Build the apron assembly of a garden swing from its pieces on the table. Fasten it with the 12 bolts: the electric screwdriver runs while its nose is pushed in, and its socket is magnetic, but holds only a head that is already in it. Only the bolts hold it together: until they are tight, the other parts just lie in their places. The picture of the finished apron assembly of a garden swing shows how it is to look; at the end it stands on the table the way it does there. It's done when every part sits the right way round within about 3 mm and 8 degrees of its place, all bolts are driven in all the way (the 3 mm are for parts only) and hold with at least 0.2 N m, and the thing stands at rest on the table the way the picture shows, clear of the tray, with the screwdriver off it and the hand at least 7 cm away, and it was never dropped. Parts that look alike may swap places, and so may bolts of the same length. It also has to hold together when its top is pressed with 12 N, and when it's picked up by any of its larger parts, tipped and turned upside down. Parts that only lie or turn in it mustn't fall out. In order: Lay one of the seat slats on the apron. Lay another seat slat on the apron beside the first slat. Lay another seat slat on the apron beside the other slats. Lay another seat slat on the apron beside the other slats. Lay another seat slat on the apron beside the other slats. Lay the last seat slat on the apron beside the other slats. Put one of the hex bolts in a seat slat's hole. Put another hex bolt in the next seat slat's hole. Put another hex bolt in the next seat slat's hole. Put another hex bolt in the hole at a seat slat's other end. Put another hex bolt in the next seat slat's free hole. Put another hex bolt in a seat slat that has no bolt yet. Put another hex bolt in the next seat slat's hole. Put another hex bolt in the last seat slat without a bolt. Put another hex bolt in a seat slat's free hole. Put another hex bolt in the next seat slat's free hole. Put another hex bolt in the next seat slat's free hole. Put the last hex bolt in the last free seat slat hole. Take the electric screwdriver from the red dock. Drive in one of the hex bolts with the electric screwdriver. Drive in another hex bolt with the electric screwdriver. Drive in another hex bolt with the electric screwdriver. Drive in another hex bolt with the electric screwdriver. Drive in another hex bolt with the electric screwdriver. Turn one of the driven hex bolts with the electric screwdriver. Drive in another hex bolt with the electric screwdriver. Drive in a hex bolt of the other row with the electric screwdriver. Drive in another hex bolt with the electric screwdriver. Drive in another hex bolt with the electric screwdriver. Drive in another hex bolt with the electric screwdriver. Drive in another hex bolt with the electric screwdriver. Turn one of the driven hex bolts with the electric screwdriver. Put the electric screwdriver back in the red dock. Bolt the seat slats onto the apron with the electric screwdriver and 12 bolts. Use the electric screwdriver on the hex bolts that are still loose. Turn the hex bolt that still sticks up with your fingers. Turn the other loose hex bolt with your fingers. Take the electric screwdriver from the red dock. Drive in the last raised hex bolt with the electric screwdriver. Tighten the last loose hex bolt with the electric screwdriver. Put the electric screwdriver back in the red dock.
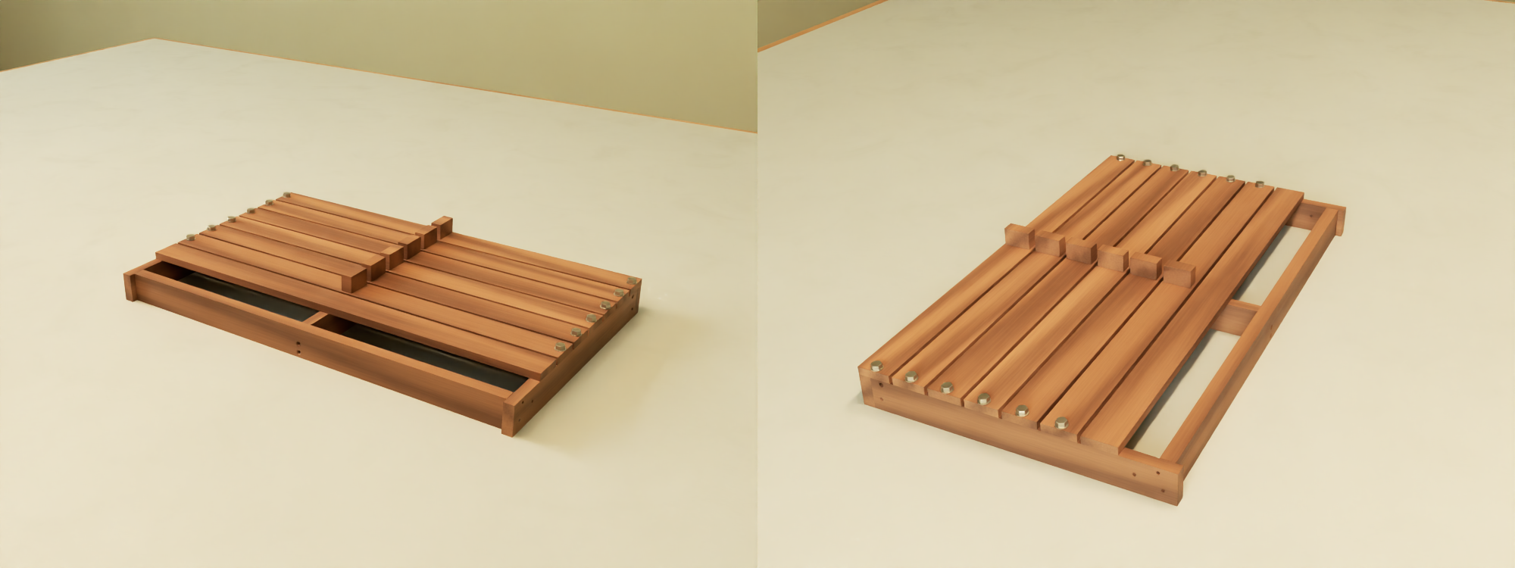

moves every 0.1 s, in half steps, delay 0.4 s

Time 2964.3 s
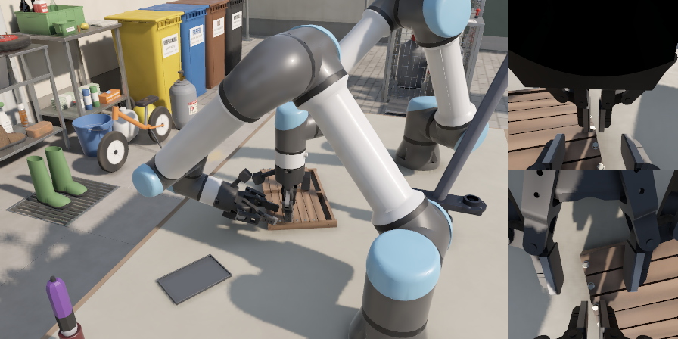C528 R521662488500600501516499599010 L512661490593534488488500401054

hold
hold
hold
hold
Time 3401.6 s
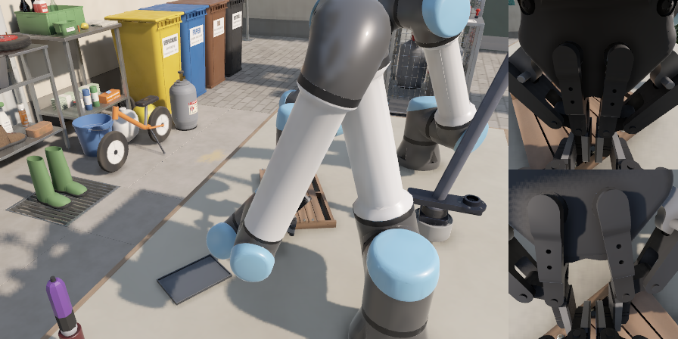C528 R520663488498600499420499559004 L519662487550534579584500446031

hold
hold
hold
hold
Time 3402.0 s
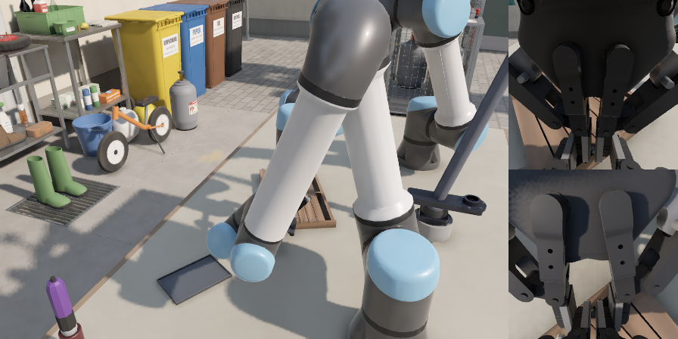C528 R520663488498600499419499559004 L519662487550534579584500446030

hold
hold
hold
hold
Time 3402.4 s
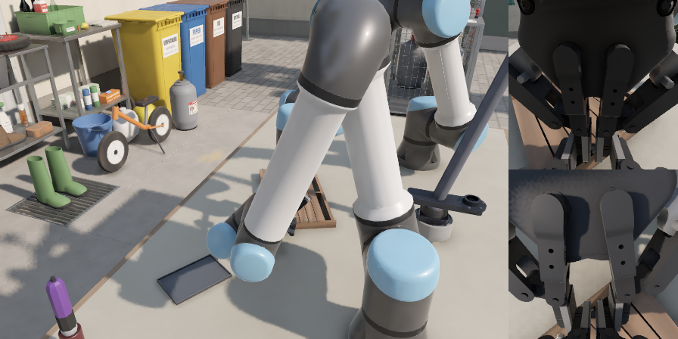C528 R520663488498600499419499558004 L519662487551534579584500446030

hold
hold
hold
hold
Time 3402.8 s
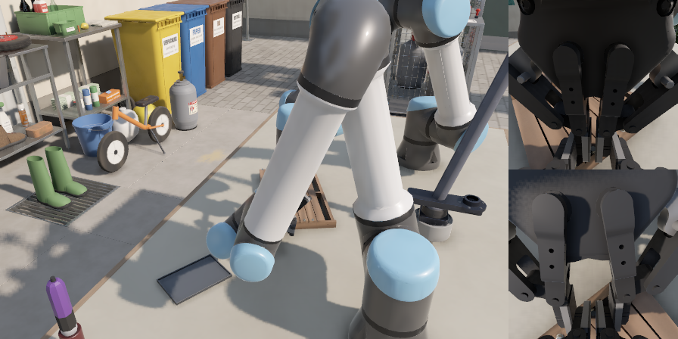C528 R520663488498600499419499558004 L519662487551534579584500446030

hold
hold
hold
hold
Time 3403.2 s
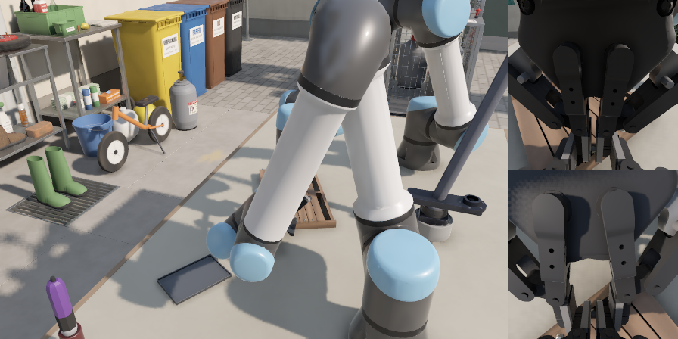C528 R520663488498600499419499558004 L519662487551534579584500446030

hold
hold
hold
hold
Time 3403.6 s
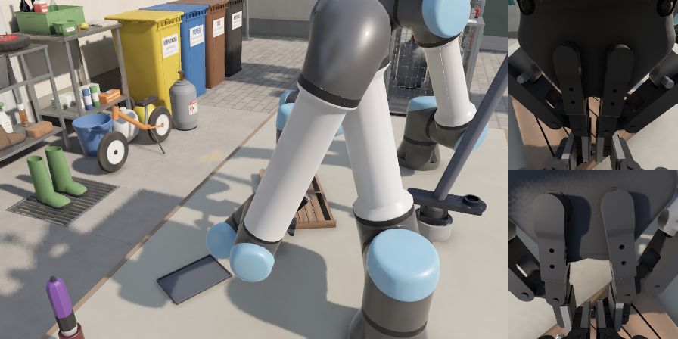C528 R520663488498600499419499558004 L519662487551534579584500446030

hold
hold
hold
hold
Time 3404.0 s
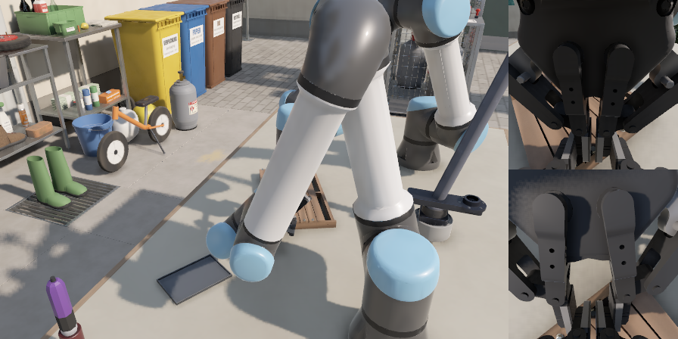C528 R520663488498600499419499558004 L519662487551534579584500446030

hold
hold
hold
hold
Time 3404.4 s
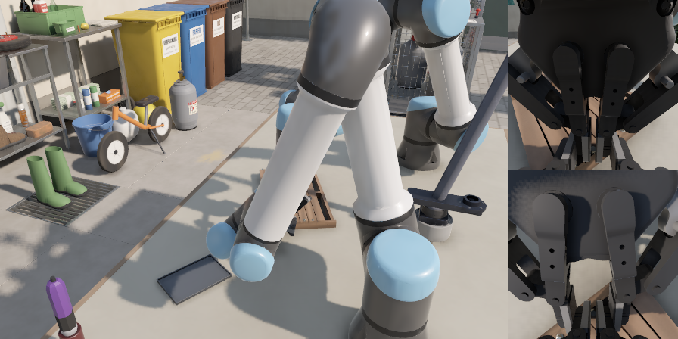C528 R520663488498600499419499558004 L519662487551534579584500446030

hold
hold
hold
hold
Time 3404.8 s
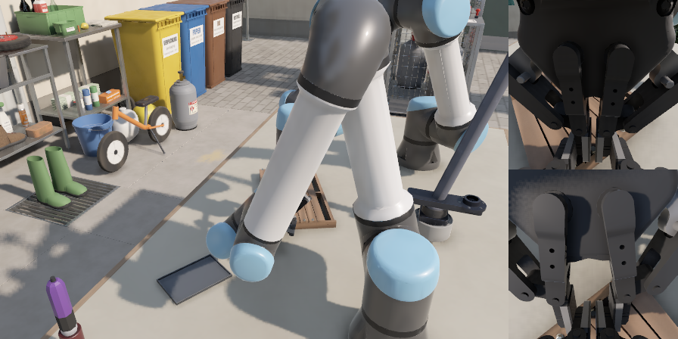C528 R520663488498600499419499558004 L519662487551534579584500446030

hold
hold
hold
hold
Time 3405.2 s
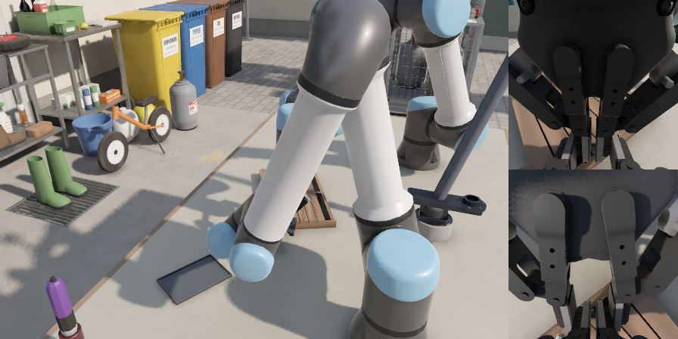C528 R520663488498600499419499558004 L519662487551534579584500446030

hold
hold
hold
R511542508503498496500
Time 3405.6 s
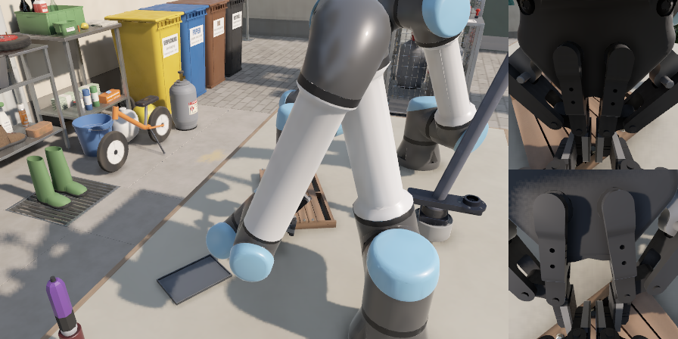C528 R520663488498600499419499558004 L519662487551534579584500446030

R511542508503494496500
R511544508503492496500
R511542508503490496500
R511542508503490496500
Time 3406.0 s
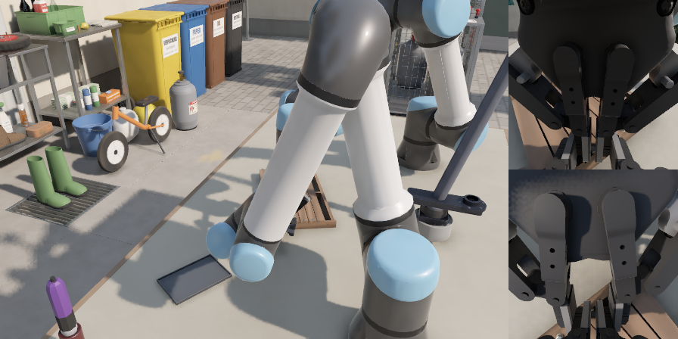C528 R520663488498600499418499558004 L519662487551534579584500446030

R511542508503490496500
hold
R511542508501492497500
hold
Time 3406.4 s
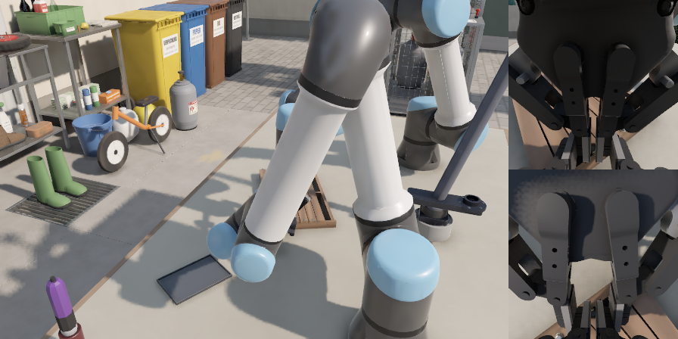C528 R520663488498600499417499555004 L519662487550534579585500447030

hold
R511542508503496496500
hold
hold
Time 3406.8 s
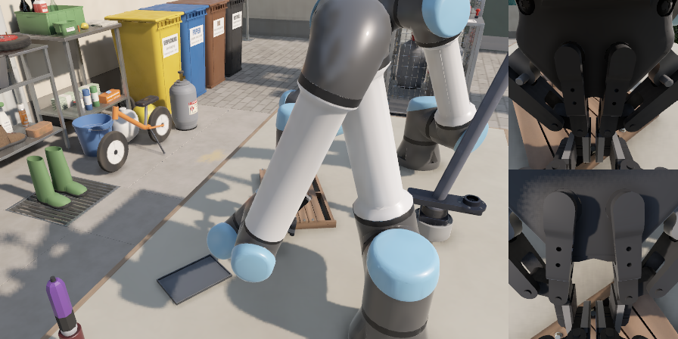C528 R520663488498600499415499553004 L519662487550534580585500447030

hold
hold
hold
hold
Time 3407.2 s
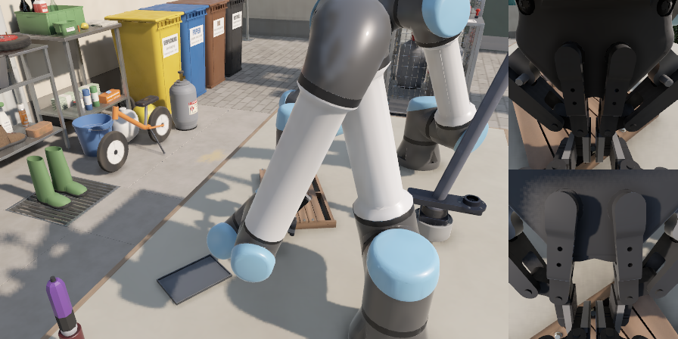C528 R520663488498600499415499553004 L519662487550534579584500446030

hold
hold
hold
hold
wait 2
